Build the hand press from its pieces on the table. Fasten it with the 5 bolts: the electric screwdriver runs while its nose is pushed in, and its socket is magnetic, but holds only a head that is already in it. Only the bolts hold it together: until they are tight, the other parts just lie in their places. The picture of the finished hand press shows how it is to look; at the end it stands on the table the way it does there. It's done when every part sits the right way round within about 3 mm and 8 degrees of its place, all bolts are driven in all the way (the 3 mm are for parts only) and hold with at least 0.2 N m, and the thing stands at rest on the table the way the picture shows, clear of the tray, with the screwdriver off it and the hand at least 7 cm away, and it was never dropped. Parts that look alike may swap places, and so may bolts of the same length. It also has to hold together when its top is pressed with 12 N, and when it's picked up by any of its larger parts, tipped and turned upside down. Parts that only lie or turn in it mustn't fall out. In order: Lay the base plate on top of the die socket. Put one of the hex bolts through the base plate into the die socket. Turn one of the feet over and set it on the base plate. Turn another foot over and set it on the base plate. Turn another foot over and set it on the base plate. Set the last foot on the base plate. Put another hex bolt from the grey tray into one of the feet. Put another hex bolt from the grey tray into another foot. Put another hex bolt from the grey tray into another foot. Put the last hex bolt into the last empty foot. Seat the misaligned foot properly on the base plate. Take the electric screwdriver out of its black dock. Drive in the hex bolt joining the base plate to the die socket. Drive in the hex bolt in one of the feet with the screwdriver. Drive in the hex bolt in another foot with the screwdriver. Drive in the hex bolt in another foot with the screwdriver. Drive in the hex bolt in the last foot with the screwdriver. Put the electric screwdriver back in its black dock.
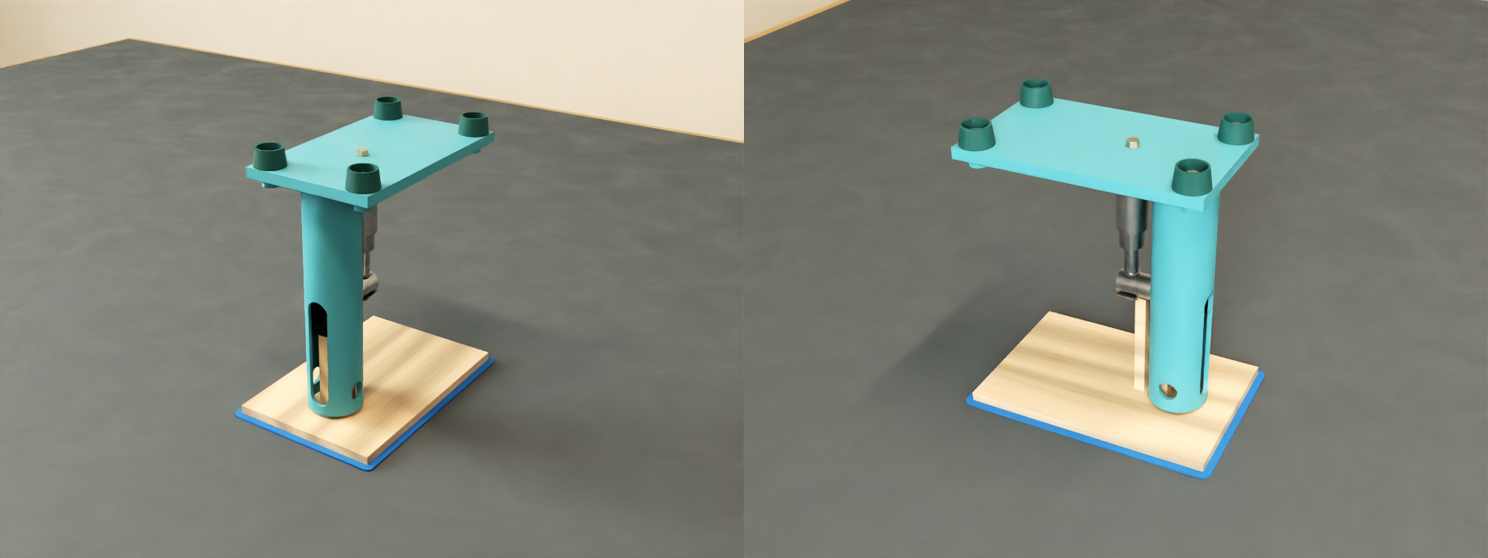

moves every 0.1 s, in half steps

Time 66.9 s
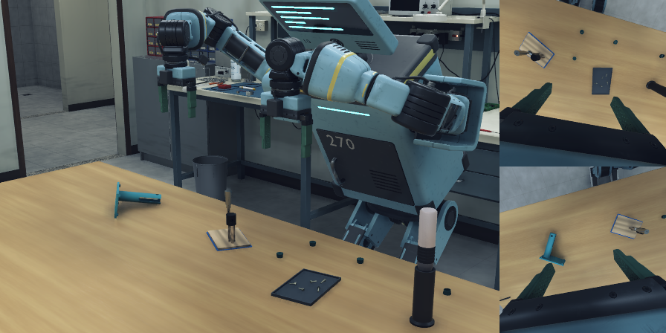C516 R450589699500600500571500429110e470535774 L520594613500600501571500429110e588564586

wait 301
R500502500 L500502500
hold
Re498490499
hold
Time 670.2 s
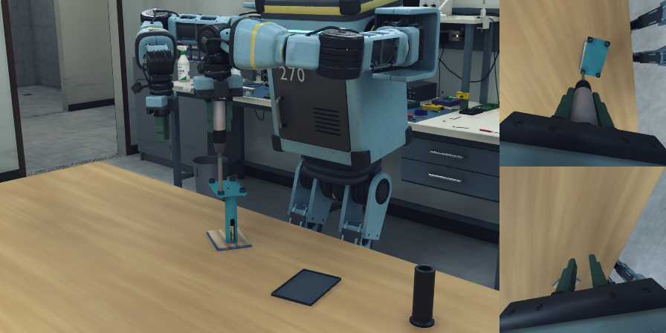C516 R438608707500600500526500597024e426534781 L481588643500600500597500526032e548539605

hold
L500500500
L501500498
L501500498
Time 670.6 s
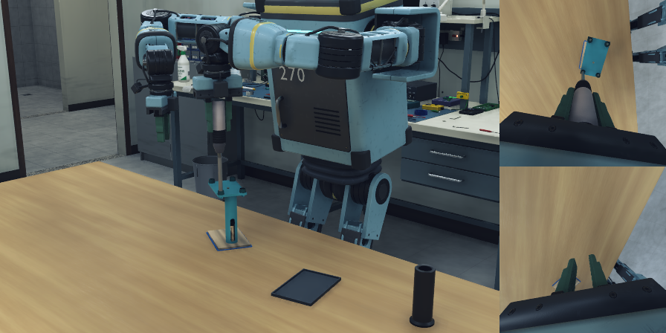C516 R438608707500600500526500597024e426534781 L481588642501600500597499526032e548539605

L501500498
hold
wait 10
L500504500
L500510500
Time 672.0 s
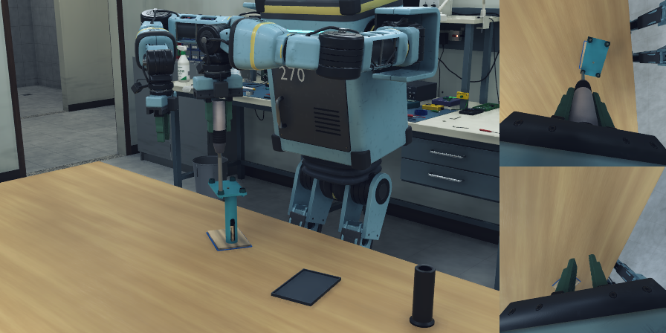C516 R438608707500600500526500597024e426534781 L481588642500600500597500526032e548539605

L500512500
hold
hold
hold
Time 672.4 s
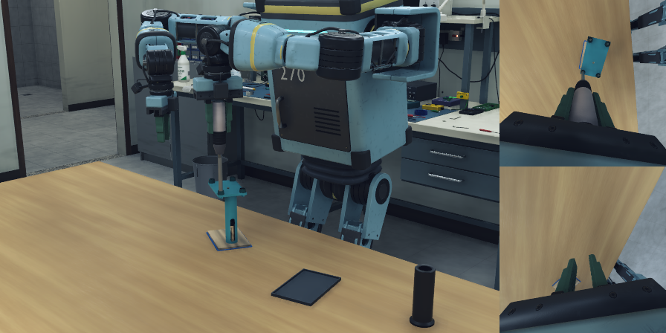C516 R438609707500600500526500597024e426534780 L481589642500600500597500526032e548540605

hold
L500508500
hold
hold
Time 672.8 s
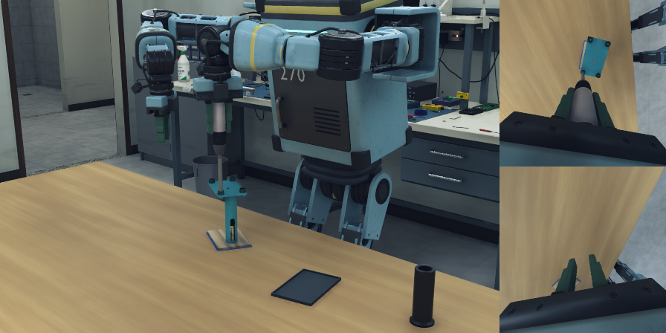C516 R438609707500600500526500597024e426534780 L481589642500600500597500526032e548540605

hold
hold
hold
hold
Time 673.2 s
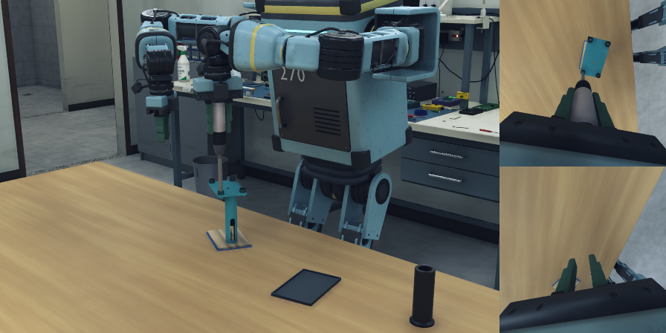C516 R438609707500600500526500597024e426534780 L481589642500600500597500526032e548540605

hold
L501508498
hold
hold
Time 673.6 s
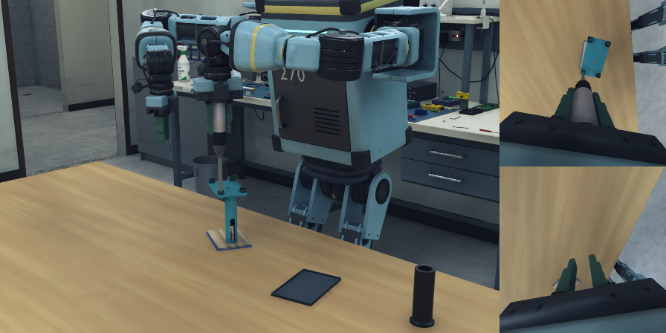C516 R438608707500600500526500597024e426534780 L481589642500600500597500526032e548540605

hold
hold
L498508499
hold
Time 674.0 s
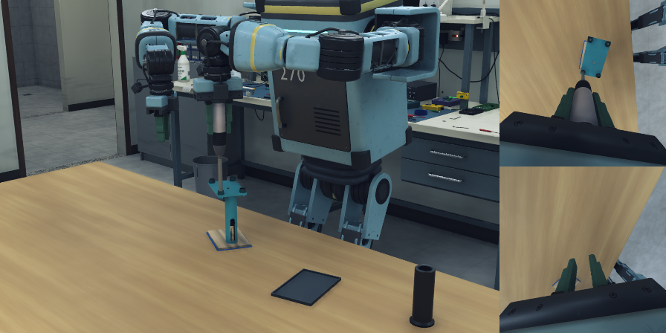C516 R438608707500600500526500597024e426534780 L481589642500600500597500526032e548540605

hold
hold
hold
L501508498
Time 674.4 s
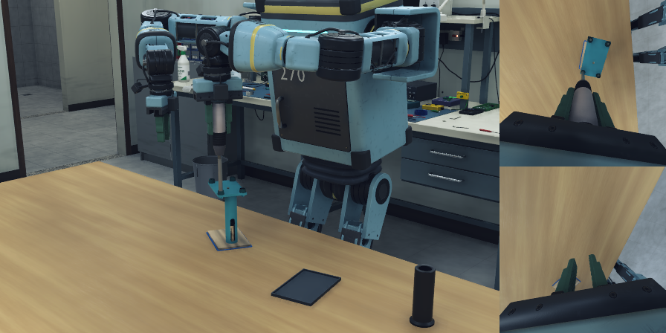C516 R438608707500600500526500597024e426534780 L481589642501600500597499526032e548540605

hold
hold
hold
L500508500
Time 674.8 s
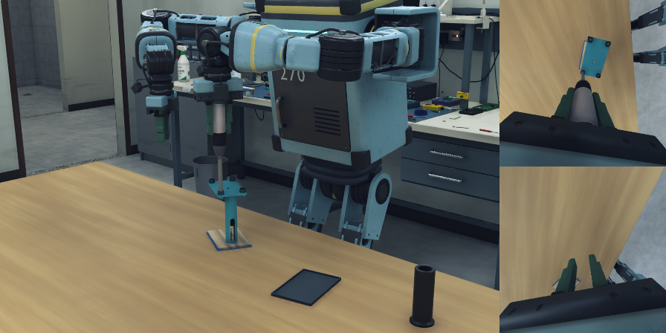C516 R438608707500600500526500597024e426534781 L481590642500600500597500526032e548540605

hold
hold
hold
hold
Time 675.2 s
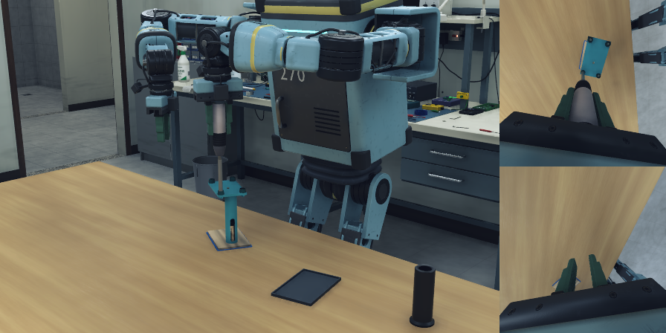C516 R438608707500600500526500597024e426534780 L481590642500600500597500526032e548540605

hold
L501508498
hold
hold
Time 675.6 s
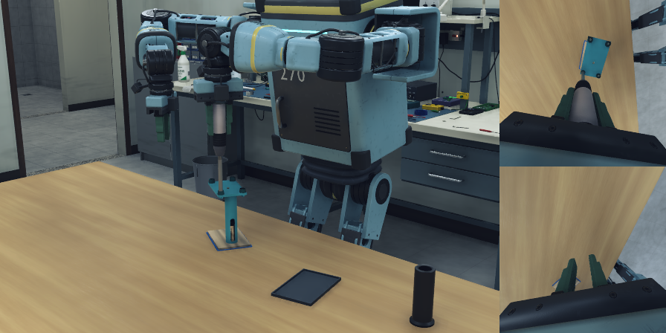C516 R438608707500600500526500597024e426534781 L481590642500600500597500526032e548540605

L498508499
hold
hold
hold
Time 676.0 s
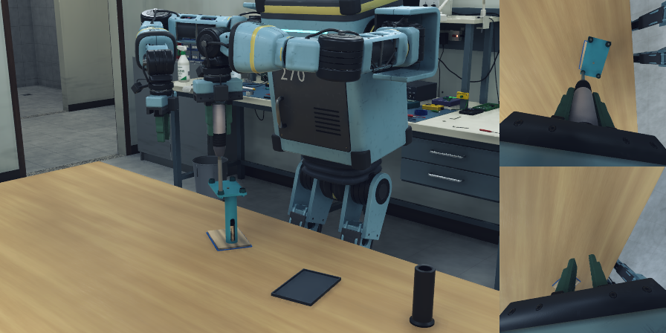C516 R438608707500600500526500597024e426534780 L481590642501600500596499527032e548541605

hold
L501508498
hold
hold
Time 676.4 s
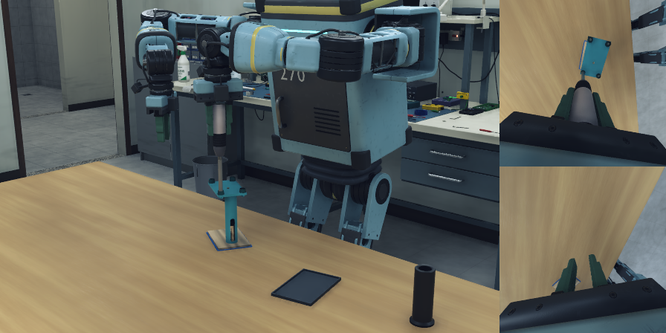C516 R438608707500600500526500597024e426534781 L481590642500600500597500526032e548541605

hold
hold
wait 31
L500500500
L500488500
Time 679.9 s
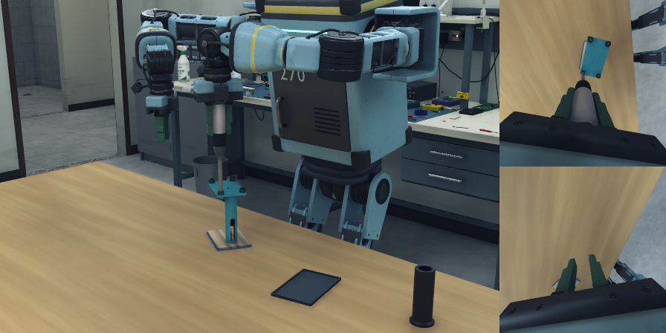C516 R438608707500600500526500597024e426534780 L481590642500600500597500526032e548540605

L501472498
L502456497500498500500
L513442487500494500500
L529440472500488500500
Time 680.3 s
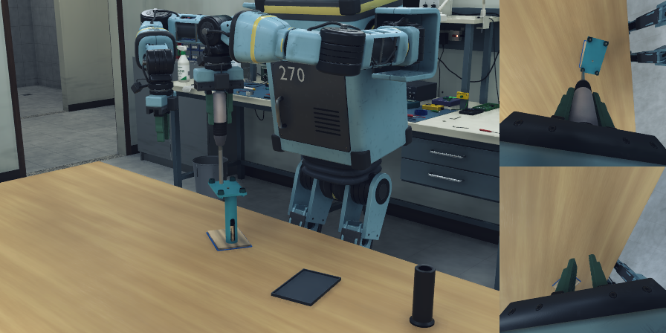C516 R438608707500600500526500597024e426534781 L482582641501600500596500528032e549536604

L547442455500484500500
L561452441500480500500
L568462434501476498500e581462464
L572468432501474498500
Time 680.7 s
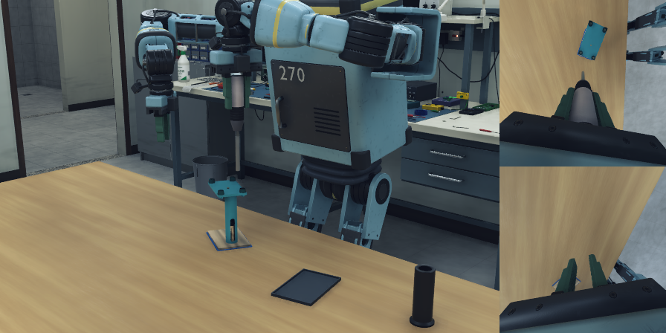C516 R438608707500600500526500597024e426534781 L494571629500600500591500542032e563530597

L572472432500470500500
L574480431498468499500e588492474
L575484429498468499500
L576488427500466500500
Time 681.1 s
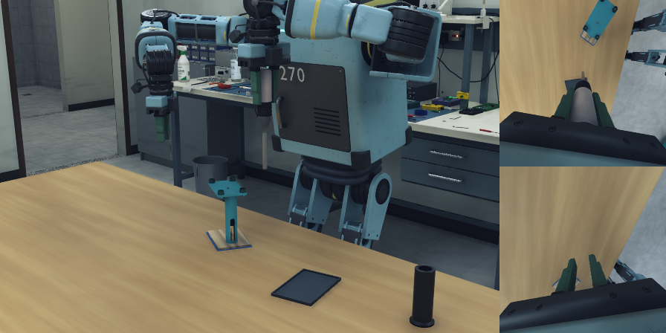C516 R438609707500600500526500597024e426534781 L508567616500600499581500559032e582528592

L576490430501464498500
L575492429501462498500
L575496429500462500500
L575498429500462500500e582504505
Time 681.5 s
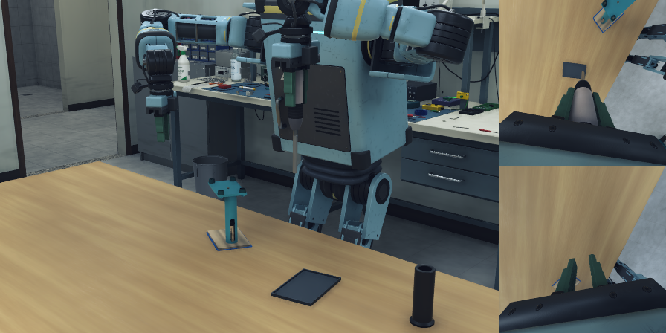C516 R438608707500600500526500597024e426534781 L525565601501600500561499579032e601530591

L575500429498462499500
L574500431498462499500
L572506432500462500500
L572506429500464500500
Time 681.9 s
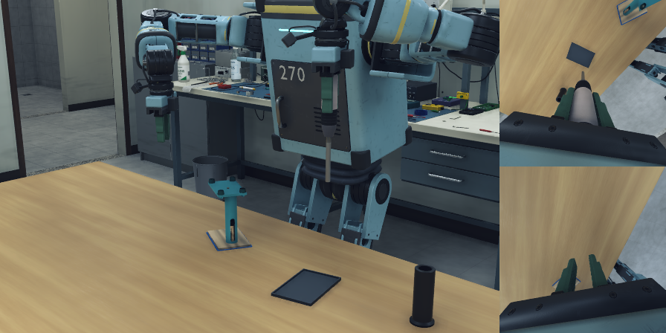C516 R438609707500600500526500597024e426534780 L543566584501600500533499594032e617532593

L575508429500464500500
L576512430500464500500
L575514432500466500500
L575516429498468499500
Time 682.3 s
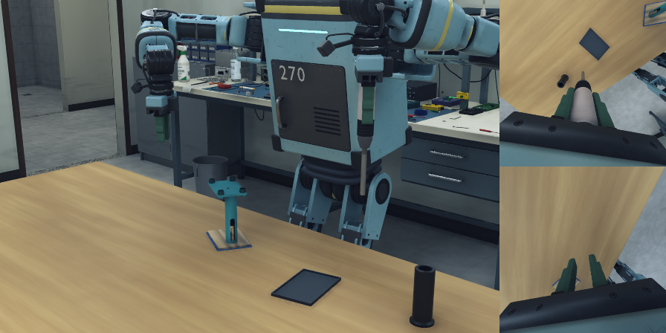C516 R438608707500600500526500597024e426534781 L560568568500600501507499600032e628534596

L574520431498470499500
L571526431500472500500
L570534432500474500500e526504512
L565542439500478500500
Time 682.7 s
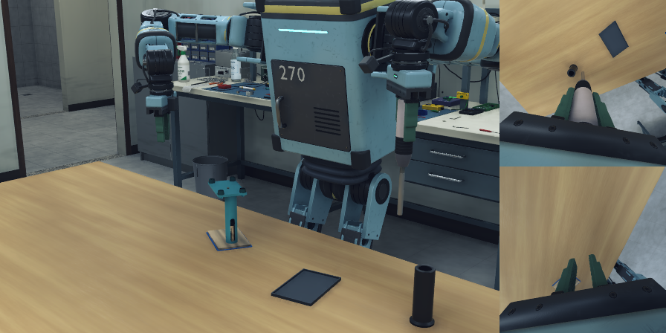C516 R438608707500600500526500597024e426534781 L575575553500600501485499599032e635536599

L555552449498482499500
L542564462498486499500
L523578480500490500500
L506586495500496500500
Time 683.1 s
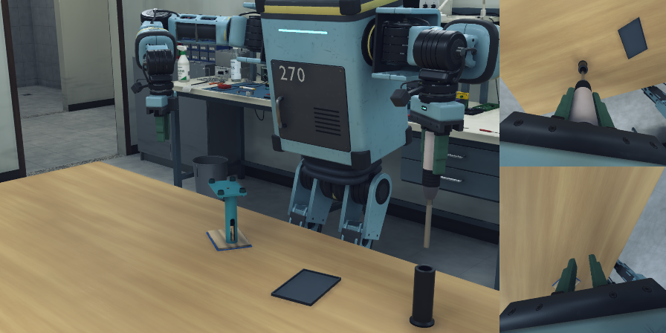C516 R438608707500600500526500597024e426534781 L585589545500600501474499597032e637539601

L500592500
L499596502
L499594502
L499582502
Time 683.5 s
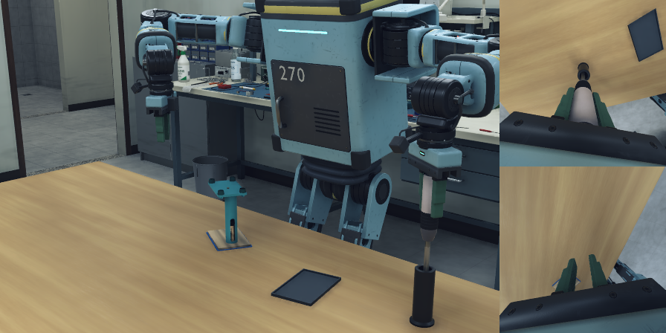C516 R438608707500600500526500597024e426534781 L585607545501600501474499596032e637543600

L500562500
L500540500
L499526502
L499522502
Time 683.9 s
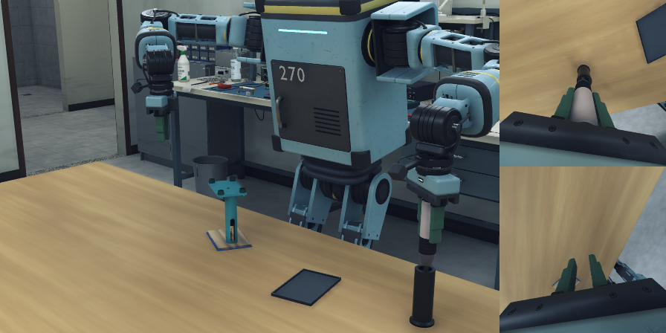C516 R438608707500600500526500597024e426534781 L585620545500600501474499597032e635546600

L500520500
L500518500
L501512498
hold
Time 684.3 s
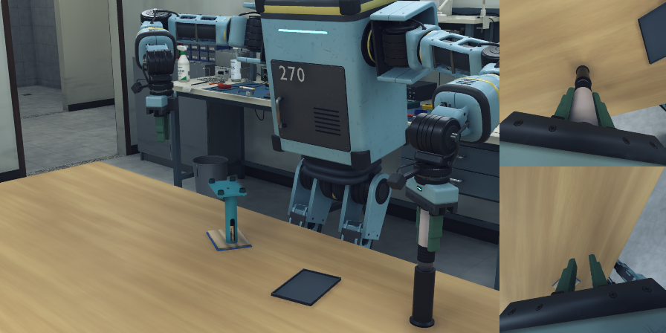C516 R438608707500600500526500597024e426534781 L584624545500600502474498597032e634547599

L502502497
hold
hold
L502504497498500499524
hold
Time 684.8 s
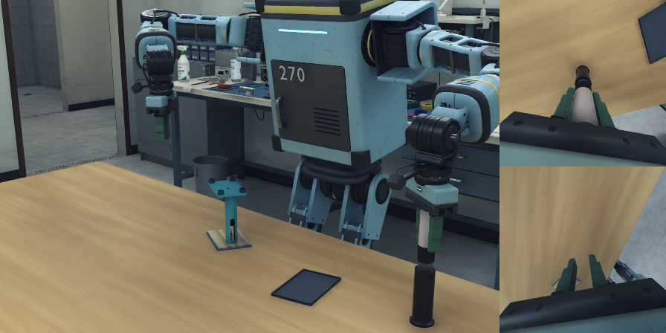C516 R438609707500600500526500597024e426534780 L584624545500600502474498597033e634547599

hold
hold
L500496500
L500484500
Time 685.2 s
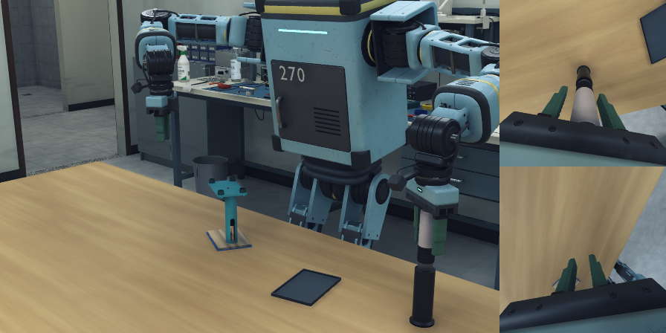C516 R438608707500600500526500597024e426534780 L585624545501600501474499597056e634547599

L498470499
L500450500
L500430500
L500420500
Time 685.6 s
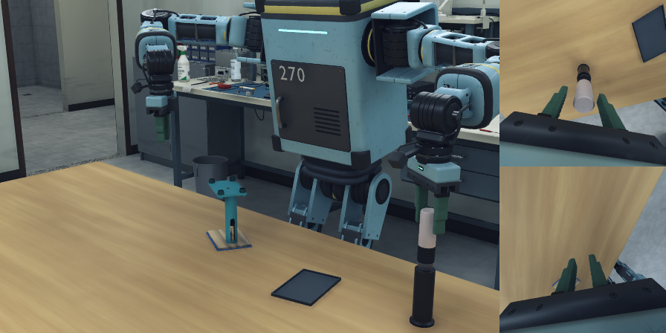C516 R438608707500600500526500597024e426534780 L585614545501600501474499597056e636545600

L500420500
L500438500
L500458500
L500478500
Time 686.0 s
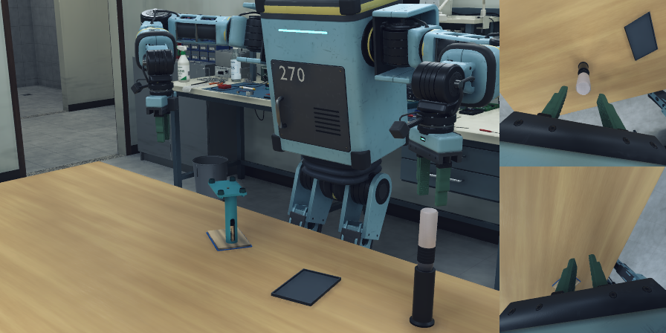C516 R438609707500600500526500597024e426534781 L585600545501600501474499597056e637542601

hold
hold
hold
hold
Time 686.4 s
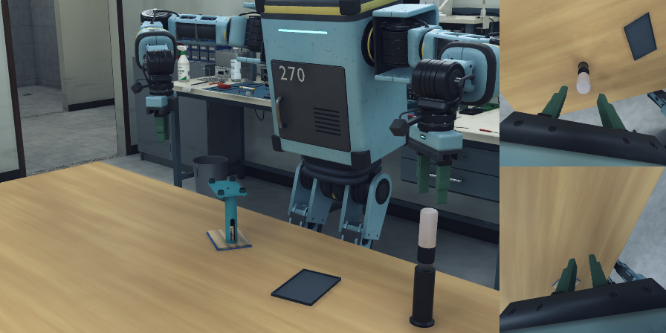C516 R438609707500600500526500597024e426534780 L585599545501600501474499597056e637542601

hold
hold
hold
hold
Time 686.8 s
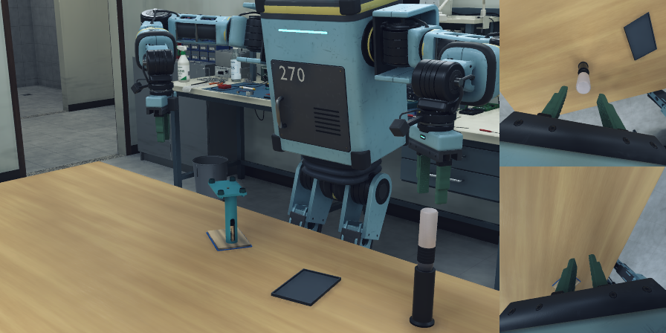C516 R438608707500600500526500597024e426534780 L585599545501600501474499597056e637542601

done
